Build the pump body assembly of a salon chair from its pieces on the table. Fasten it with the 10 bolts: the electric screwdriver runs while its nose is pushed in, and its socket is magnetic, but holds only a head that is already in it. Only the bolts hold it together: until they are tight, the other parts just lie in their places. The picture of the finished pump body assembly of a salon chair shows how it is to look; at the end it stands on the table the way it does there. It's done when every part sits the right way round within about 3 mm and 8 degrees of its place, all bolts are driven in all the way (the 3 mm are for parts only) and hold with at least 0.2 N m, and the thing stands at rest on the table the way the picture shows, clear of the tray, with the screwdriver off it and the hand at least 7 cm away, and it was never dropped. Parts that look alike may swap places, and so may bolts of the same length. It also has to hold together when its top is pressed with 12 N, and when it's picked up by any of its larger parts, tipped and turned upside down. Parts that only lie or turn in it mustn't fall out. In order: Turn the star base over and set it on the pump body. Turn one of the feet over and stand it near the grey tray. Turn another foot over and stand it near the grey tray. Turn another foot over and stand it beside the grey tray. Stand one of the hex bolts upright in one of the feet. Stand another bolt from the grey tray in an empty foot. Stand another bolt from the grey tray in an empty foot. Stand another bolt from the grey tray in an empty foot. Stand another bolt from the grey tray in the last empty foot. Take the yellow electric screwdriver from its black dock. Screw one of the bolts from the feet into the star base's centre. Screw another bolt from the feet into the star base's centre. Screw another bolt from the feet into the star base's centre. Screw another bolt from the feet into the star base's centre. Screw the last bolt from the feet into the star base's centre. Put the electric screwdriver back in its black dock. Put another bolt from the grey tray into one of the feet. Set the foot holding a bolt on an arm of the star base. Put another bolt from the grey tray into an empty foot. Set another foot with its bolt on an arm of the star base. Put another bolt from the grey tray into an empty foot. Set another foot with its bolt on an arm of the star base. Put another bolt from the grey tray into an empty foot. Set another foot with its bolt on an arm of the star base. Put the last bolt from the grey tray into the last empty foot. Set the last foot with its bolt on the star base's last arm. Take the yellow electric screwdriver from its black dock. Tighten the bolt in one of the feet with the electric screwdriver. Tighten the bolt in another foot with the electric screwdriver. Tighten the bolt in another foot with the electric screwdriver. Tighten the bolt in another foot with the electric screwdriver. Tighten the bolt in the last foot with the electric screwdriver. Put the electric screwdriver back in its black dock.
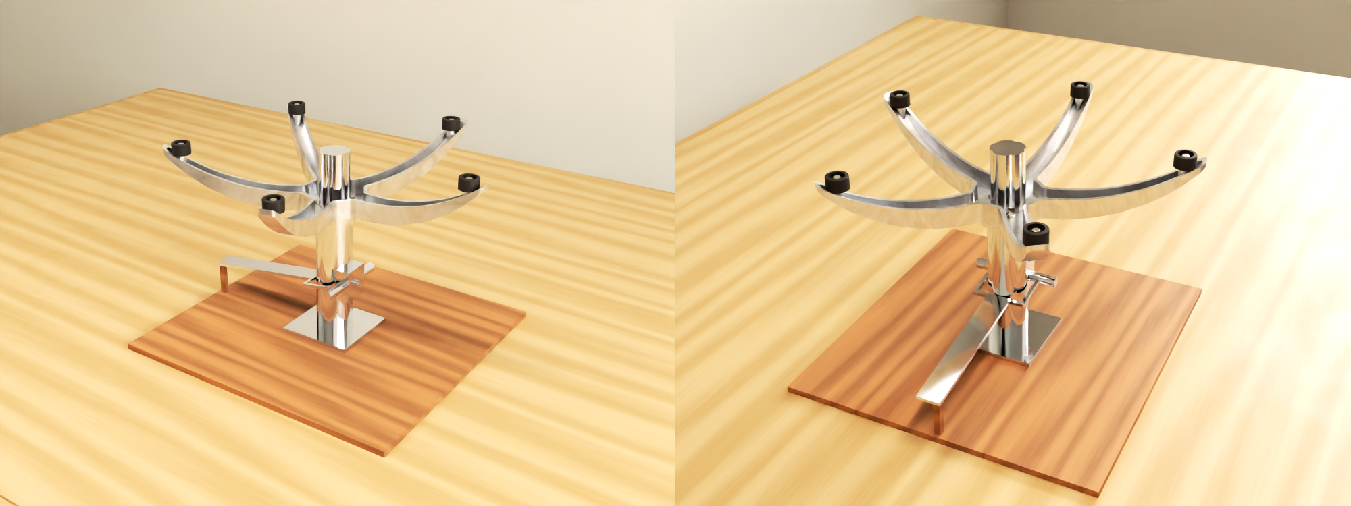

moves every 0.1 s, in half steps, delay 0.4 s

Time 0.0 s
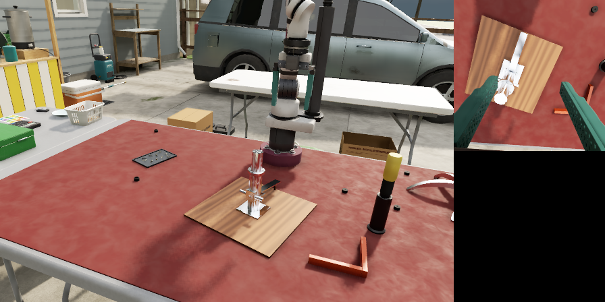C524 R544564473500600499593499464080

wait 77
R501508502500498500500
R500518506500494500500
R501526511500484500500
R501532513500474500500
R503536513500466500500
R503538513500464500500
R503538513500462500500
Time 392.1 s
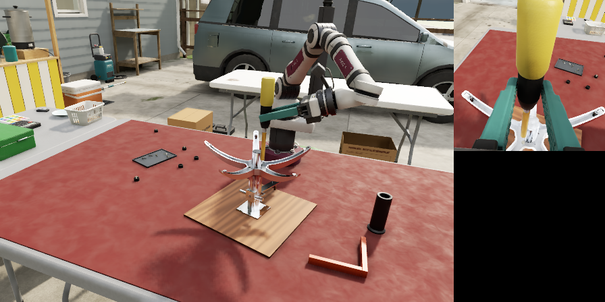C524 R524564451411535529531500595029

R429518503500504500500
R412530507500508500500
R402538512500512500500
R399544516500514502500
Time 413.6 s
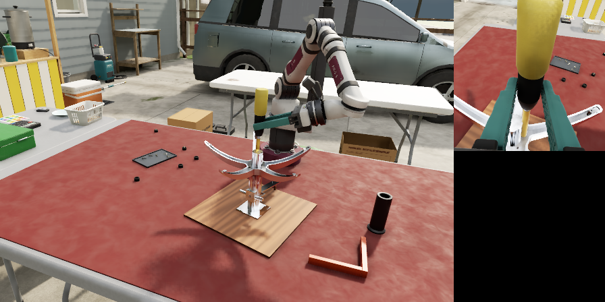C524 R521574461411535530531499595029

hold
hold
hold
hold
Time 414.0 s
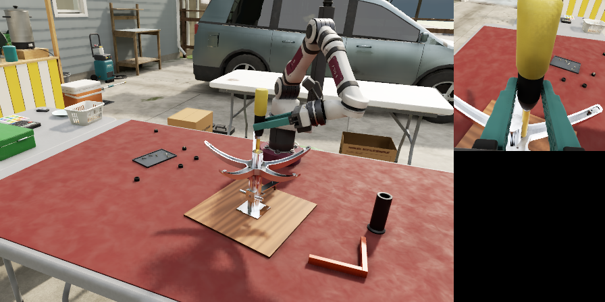C524 R521574461411535529531499595029

hold
hold
hold
hold
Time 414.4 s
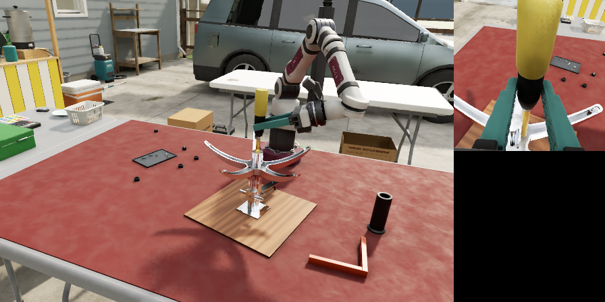C524 R521575461411535530531499595029

hold
hold
hold
hold
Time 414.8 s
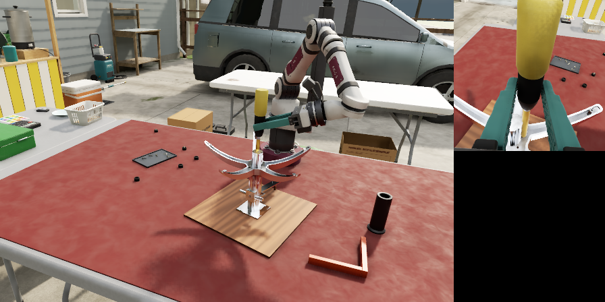C524 R521575461411535530531499595029

R500506500
hold
hold
hold
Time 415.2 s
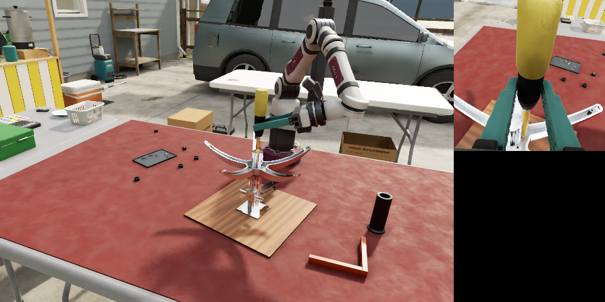C524 R521575461411535530531499595029

hold
hold
hold
hold
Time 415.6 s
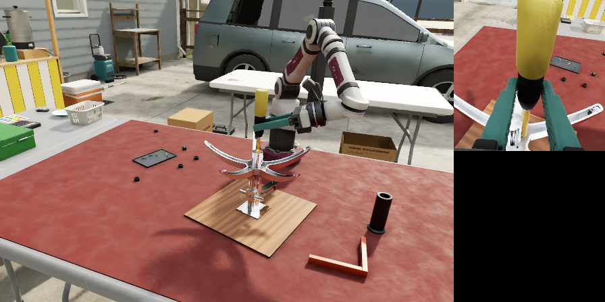C524 R521575461411534530531499595029

hold
hold
R498506501
hold
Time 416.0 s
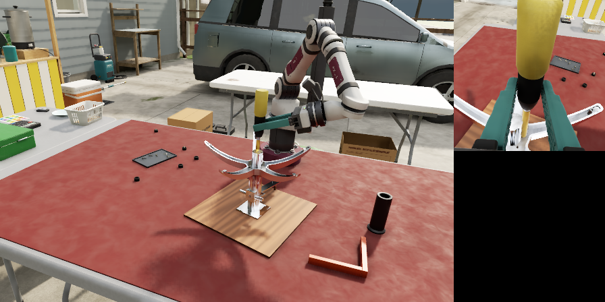C524 R521575461411535530531499595029

R500502500
R500502500
hold
R500506500
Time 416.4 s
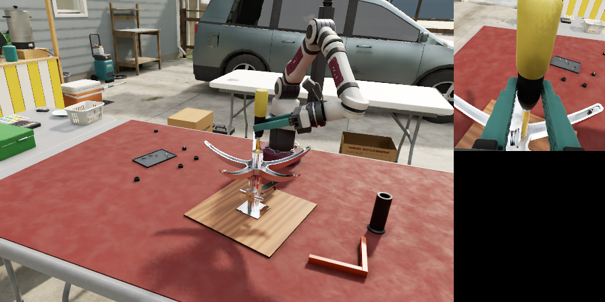C524 R521575461411535529531499595029

hold
hold
hold
hold
